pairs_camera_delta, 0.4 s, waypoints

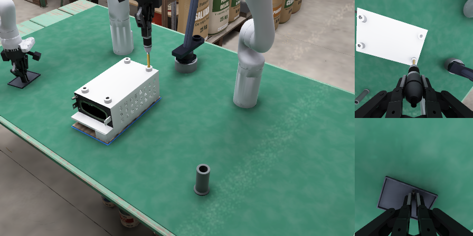R -641 -174 1421, 0 76 65, -2 65 -76, 8. L -105 -308 1163, -1 76 65, 29 -62 73, 29. Camera 826, 1 -76 -65

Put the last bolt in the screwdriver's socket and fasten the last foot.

R: position x=+0 y=+4 z=+4 rotation rx=+0.1 ry=+0.0 rz=+0.0 grip=+1 | L: position x=+0 y=+3 z=+2 rotation rx=+0.0 ry=+0.0 rz=+0.1 grip=-29
